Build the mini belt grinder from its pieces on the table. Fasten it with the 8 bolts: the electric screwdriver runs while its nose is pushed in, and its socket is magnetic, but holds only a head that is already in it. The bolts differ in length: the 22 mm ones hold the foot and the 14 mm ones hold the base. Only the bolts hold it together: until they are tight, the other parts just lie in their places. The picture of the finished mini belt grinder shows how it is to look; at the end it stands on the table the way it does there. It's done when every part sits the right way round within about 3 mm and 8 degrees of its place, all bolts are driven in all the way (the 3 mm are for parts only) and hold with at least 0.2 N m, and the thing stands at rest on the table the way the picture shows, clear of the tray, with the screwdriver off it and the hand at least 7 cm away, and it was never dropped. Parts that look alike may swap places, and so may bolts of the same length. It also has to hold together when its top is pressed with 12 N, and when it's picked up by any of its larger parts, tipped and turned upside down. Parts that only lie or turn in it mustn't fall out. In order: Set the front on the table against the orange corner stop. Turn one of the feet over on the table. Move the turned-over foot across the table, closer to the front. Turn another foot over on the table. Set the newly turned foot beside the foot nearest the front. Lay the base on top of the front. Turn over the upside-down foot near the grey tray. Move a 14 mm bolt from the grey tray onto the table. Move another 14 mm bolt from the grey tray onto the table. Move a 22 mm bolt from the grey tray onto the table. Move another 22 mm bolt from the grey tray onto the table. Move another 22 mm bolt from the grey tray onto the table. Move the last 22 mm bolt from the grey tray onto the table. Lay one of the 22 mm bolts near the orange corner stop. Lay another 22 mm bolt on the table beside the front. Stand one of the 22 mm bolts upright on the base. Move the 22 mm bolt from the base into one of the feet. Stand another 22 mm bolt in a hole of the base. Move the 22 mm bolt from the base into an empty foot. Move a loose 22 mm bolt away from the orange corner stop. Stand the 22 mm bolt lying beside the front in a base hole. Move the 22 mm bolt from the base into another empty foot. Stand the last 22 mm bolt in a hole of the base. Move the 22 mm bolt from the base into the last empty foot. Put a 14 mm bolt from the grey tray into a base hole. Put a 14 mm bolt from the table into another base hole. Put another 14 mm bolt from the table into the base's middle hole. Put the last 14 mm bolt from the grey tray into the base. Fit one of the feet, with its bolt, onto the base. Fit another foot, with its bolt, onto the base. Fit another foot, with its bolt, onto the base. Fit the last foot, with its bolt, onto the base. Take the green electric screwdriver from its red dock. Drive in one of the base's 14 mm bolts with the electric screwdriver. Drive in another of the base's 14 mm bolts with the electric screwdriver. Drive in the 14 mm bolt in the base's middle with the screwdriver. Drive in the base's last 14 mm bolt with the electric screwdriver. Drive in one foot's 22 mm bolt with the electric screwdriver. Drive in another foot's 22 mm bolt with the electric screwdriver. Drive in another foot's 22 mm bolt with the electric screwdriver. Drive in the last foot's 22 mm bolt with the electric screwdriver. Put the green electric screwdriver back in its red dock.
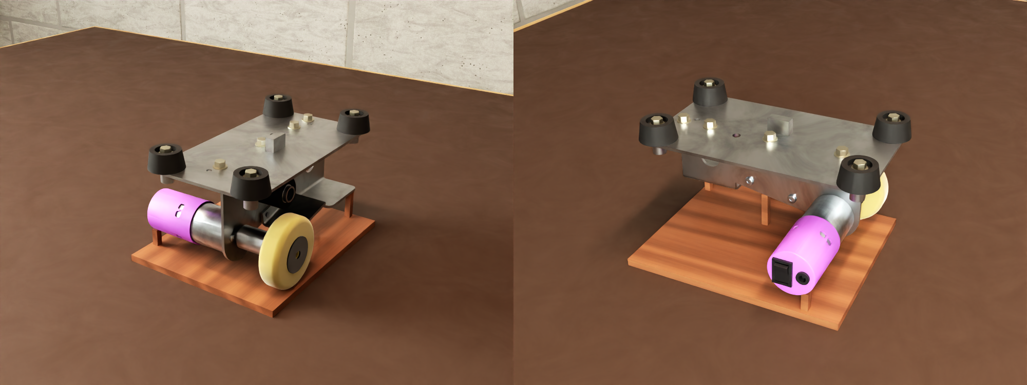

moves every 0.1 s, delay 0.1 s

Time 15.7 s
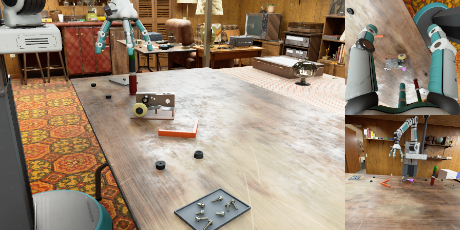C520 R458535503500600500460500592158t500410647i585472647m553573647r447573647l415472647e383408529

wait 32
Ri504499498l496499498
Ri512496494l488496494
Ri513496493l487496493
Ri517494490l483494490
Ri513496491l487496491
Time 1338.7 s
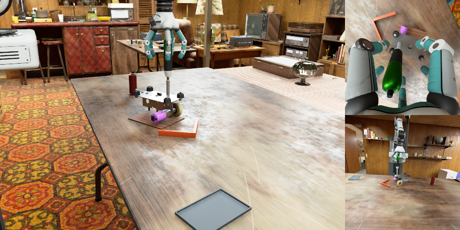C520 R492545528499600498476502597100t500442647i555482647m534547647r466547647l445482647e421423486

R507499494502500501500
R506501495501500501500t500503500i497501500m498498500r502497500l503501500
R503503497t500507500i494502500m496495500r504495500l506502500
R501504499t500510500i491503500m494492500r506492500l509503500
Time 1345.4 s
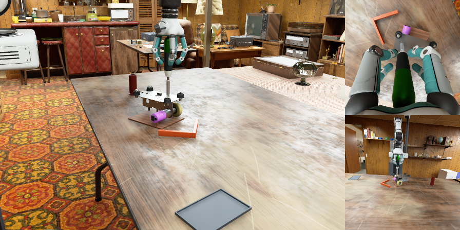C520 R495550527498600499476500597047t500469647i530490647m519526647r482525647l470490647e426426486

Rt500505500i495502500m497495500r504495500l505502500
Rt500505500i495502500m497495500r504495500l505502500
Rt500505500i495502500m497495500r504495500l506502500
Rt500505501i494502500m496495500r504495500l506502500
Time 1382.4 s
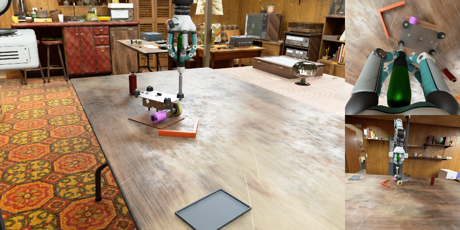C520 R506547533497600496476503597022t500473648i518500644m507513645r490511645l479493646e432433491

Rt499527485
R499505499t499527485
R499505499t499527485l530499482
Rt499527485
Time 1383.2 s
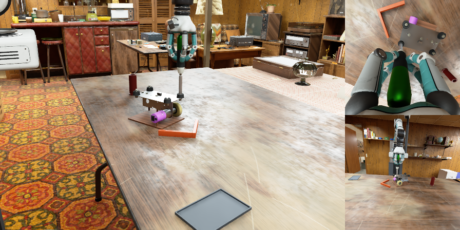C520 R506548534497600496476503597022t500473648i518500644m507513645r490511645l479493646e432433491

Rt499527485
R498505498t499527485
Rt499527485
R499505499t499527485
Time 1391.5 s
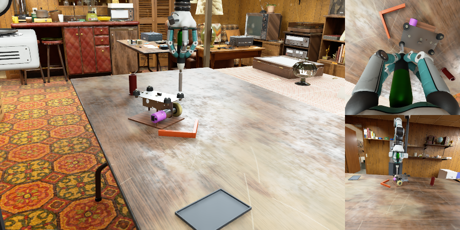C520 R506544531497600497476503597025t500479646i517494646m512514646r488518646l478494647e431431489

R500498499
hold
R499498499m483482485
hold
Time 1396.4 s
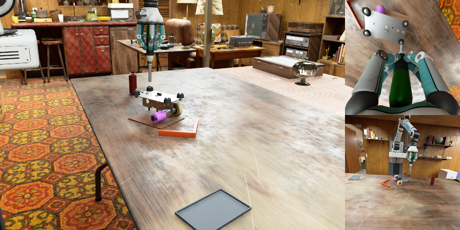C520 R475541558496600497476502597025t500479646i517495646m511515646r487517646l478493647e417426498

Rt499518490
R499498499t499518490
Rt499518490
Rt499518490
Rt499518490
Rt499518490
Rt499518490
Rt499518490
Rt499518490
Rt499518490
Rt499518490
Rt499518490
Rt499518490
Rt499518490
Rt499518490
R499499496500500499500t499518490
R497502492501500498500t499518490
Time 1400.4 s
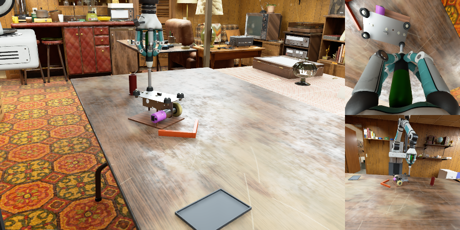C520 R475547556498600498476502597025t500479646i517494646m511515646r488518646l478493647e417426498

R499505498t499518490
Rt499518490
Rt499518490
R498505497t499518490
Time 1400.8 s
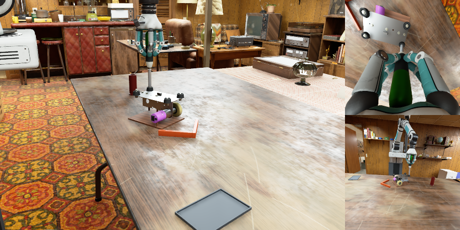C520 R475547556498600498476502597025t500479646i517494646m511515646r488517646l478493647e417426498

Rt499518490
R499505498t499518490
R499505498t499518490
Rt499518490
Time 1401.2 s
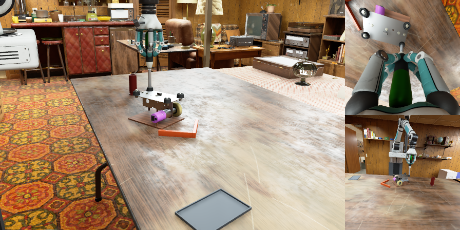C520 R475547556498600498476502597025t500479646i517494646m511515646r488517646l478493647e417426498

Rt499518490
R499506498t499518490m483484486
Rt499518490
Rt499518490
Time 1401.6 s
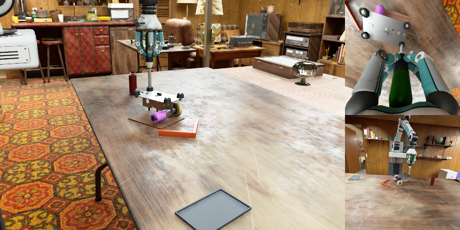C520 R475548556498600498476502597025t500479646i517494646m511515646r488517646l478493646e417426498

Rt499518490
Rt499518490
Rt499518490i479506487
Rt499518490
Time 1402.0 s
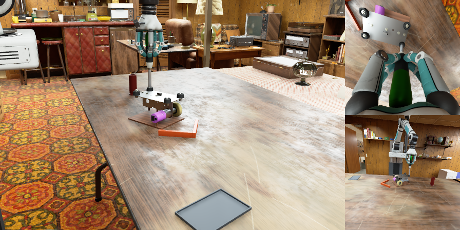C520 R475548556498600498476502597025t500479646i517494646m511515646r488517646l478493647e417426498

Rt499518490
R498506498t499518490
Rt499518490
Rt499518490
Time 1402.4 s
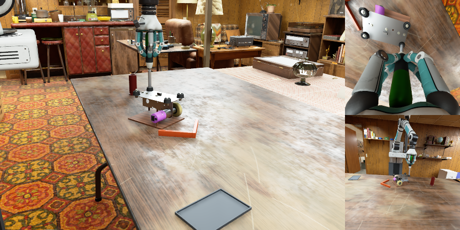C520 R475548556498600498476502597025t500479646i517494646m511515646r487517646l478493646e417426498

Rt499518490
Rt499518490l526504485
R499505497t499518490r513479486
R499506497t499518490
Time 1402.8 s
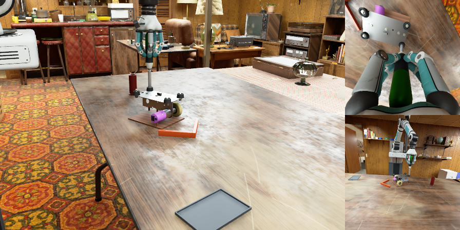C520 R475548556498600498476502597025t500479646i517494646m511515646r487517646l478493647e417426498

Rt499518490
Rt499518490
Rt499518490
Rt499518490l525505485
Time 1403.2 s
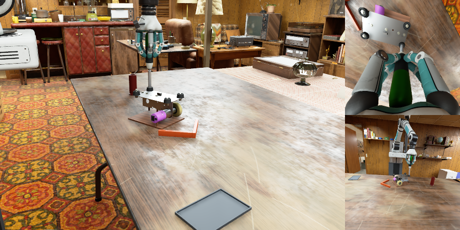C520 R475548556498600498476502597025t500479646i517494646m511515646r487517646l478493647e417426498

Rt499518490i482512488m479488487r507476486l527497486
Rt499518490i486517489m477492488r502474487l529490486
R499506498t499518490i485517489m477492488r502474487l529491486
Rt499518490
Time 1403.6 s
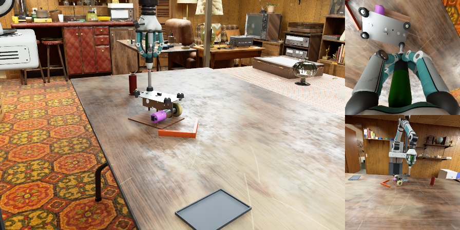C520 R474548556498600498475502597023t500479646i515490646m513512646r491519646l476496647e417426498

Rt499518490
Rt499518490
R500506497t499518490i484510489m485486488r511478486l529501485
Rt499518490l529502484
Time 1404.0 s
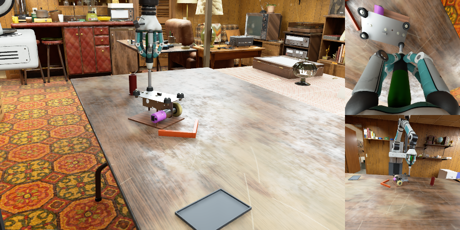C520 R474548556497600498476501597024t500479646i516495646m508515646r485516646l477491647e418427498

Rt498518490i484509489m486485488r513478486l529503484
Rt498518490
Rt498518490i484508489m487485488r513479486
Rt498518490l528504484
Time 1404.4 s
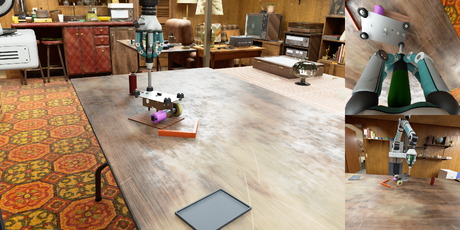C520 R474548556497600498476501597024t500479646i516495646m508515646r485516646l477491647e418427498

Rt498518490
R500505498t498518490
R500502498t498518490
R500499498t498518490r513479486
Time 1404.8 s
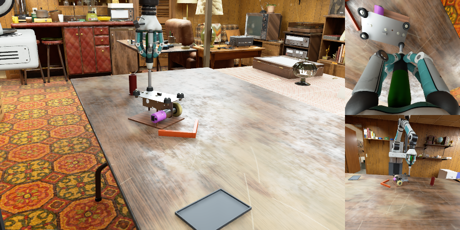C520 R474548556497600498476501597024t500479646i516495646m508515646r485517646l477492647e418427498

R500497497t498518490i484508490m488485489
R500497497t498514493i488506493m491488492r510483490l522504489
R500498498t499505498i496502498m496496498r504494497l508501497
Rt500499500i500500499m499500500r499500500l500499500
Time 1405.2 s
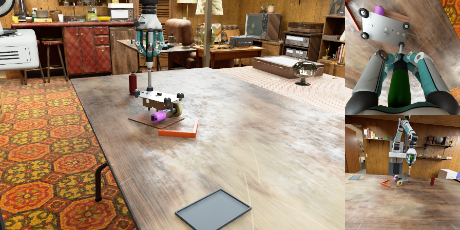C520 R474547556497600498476501597024t500479647i516495646m509515646r486517646l476492647e417426498

Ri500500499m500501500r499500500l500499500
Rt500499499i500500499m500501499l500499499
Ri501500499r499500499l500499499
Rt500498499i502500499m501502499r498502499l498499499
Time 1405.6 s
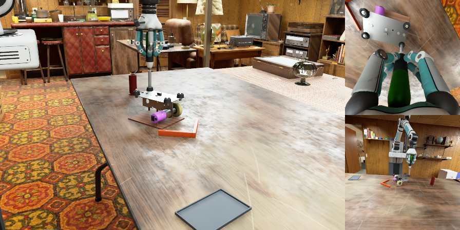C520 R475547555497600498476502597029t500477647i518494646m510517647r484519647l474491647e417426498

Rt500493500i509497500m505507499r496505499l494498500
Rt500490500i512496501m509511500r495509500l492498500
Rt500489500i514496501m510511500r495510500l490497500
Rt500493500m507507501r497506501l494499500
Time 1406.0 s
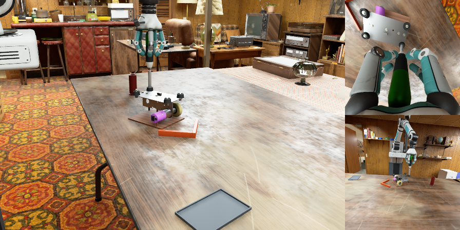C520 R475547555498600497476502597045t500469646i527491646m516524646r481525646l469489647e417426498

Rl498500500
Rr500501500
Ri501499500l501500500
Rl501500500
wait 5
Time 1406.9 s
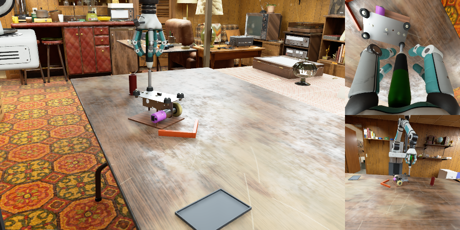C520 R475547555498600497476502597056t500464646i534489646m521529647r479529646l466489647e417426498

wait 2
Rt500501500m500499500l501500500
R501498498i499501500m499498500r501499500l502501500
R502496499t500506498i492503497m494492497r505493497l509503497
R502496499t500512496i483506494m489485493r511485494l518506493
R501497499t500515494i479507491m487482490r513482491l521507490
R500500498t500496502i505498503m504506503r497505503l494498503
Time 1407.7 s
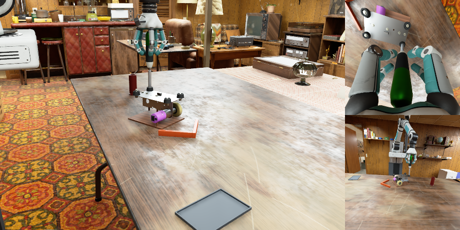C520 R475546556498600497476502597041t500470645i527491644m516522644r483523644l474492644e417426497

R500502498i512496505m509512505r492511505l487496505
R499498498t500489505i514495506m510514506r491513506l485496506
R499497499t500496501i506498502m504506502r496505502l494498502
Ri501500500m501501500r499501500l499500500
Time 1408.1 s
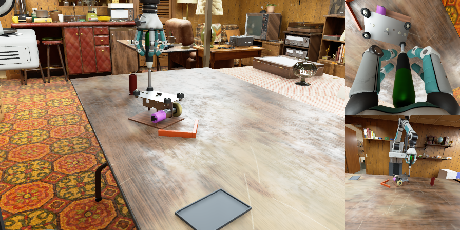C520 R476546555498600497476502597051t500466647i531490647m520527646r481527646l469490647e417426497

Rm499498499
Rt500501500
hold
Ri498501500m499499500r501499500l502501500
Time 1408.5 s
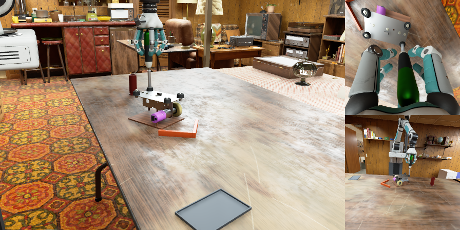C520 R475546556498600497476502597053t500466646i533490647m520528646r480528647l467490647e417426497

Rt500504500i495502500m497497500r503496500l505502500
Rt500505500m497497500
Rt500505500i495501500m497496500r503496500l505501500
Rt500505500i495501500m498496500r503496500l506501500
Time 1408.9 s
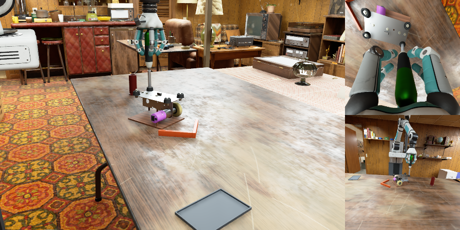C520 R475546556498600497476502597046t500469647i529491647m518526646r482525647l471491647e417426497

Rt500505500i495501500m498496500r503496500l505501500
Rt500505500i495502500m497496500r503496500l505502500
Rt500505500i495502500m497496500r503496500l506502500
Rt500505500i495502500m497496500r503496500l506502500
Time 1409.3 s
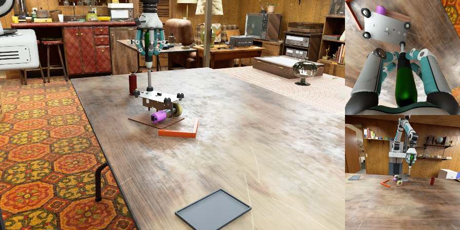C520 R475546556498600497476502597037t500475647i524492647m516522646r485521647l476492647e417426497

Rt500505500i494502500m497496500r503496500l506502500
Rt500503500i499500499m499500500r500499500l501500499
Rt500506497i490503494m494492495r506492495l510503494
Rt500512493i481506489m489485490r511484489l519506489
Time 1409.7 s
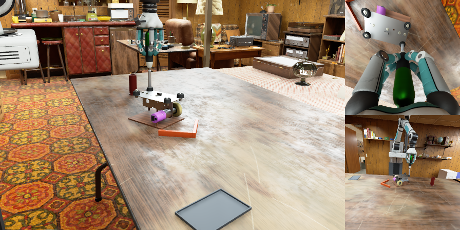C520 R475546556498600497476502597029t500479647i521493648m514519647r487519648l480493648e417426497

Rt500516490i475508484m485479485r515479484l525508484
Ri476508485m486480486r515480485l524508485
hold
Rr514481486
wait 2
Rm487480486
R500496498
R500492498r515481486
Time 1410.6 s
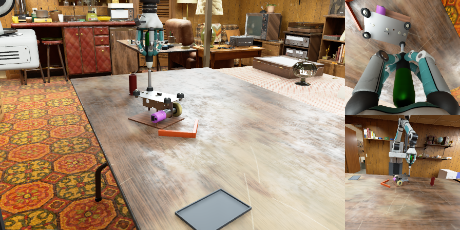C520 R475546556498600498476502597026t500481646i520494646m513518646r487517646l482494646e417426497

R500488499
R500484499i477508486l523508486
R499487498
hold
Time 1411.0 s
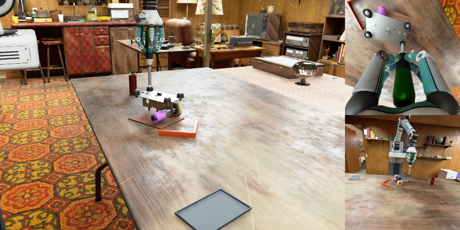C520 R476543555498600498476502597026t500481646i520494646m513518646r488517646l482494646e416425496

hold
hold
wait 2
Rl522509486
hold
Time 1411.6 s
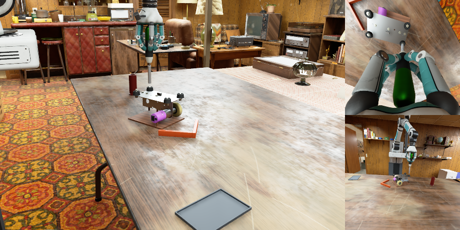C520 R475541555498600497476502597026t500481646i520494646m513518646r488517646l482494646e416424496

hold
hold
Ri477509486
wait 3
Rm487479486
hold
Rl522508486
hold
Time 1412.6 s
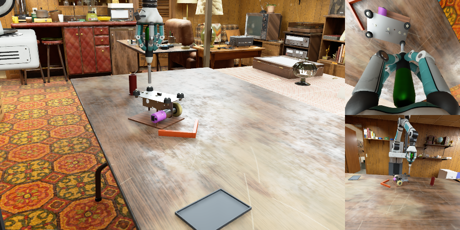C520 R475541555498600497476502597026t500481646i520494646m513518646r488517646l482494646e416424496

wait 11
Ri478510486
hold
hold
hold
hold
hold
hold
R499498498
R495497494
R491497489500500499500
R486496483
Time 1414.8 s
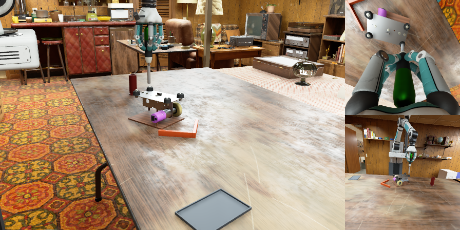C520 R475541555498600497476502597026t500481646i520494646m513518646r488517646l482494646e415424495

R482496479
R480495477
R481496478499500499500
R486497483
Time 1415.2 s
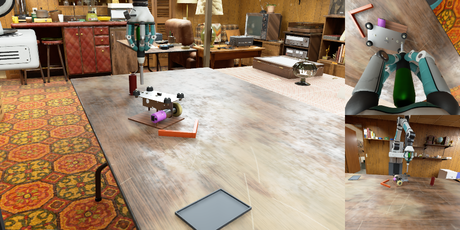C520 R468540547499600498476502597026t500481646i520494646m513518646r488517646l482494646e410418490

R491498489
R496498495
hold
Rr515481486
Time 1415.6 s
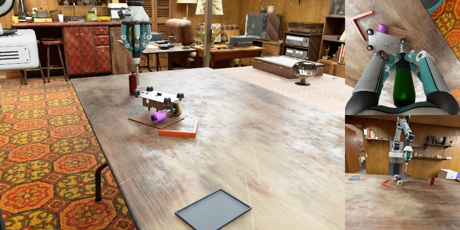C520 R464540542500600497476503597026t500481646i520494646m513518646r488517646l482494646e406416487

hold
hold
R499499498
hold
Rm488479485
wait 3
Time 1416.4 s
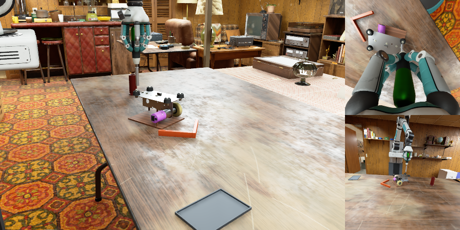C520 R464540542499600496476503597026t500481646i520494646m513518646r488517646l482494646e406416487

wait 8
R499500495501500501500
R498503493
R498505492501500501500
R499506494
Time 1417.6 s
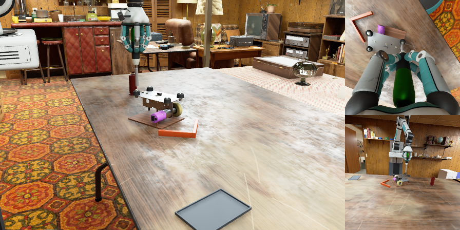C520 R464541541499600497476502597026t500481646i520494646m513518646r488517646l482494646e407416486

R499504497501500500500
R499503498
R499501499
R500501499l521508487
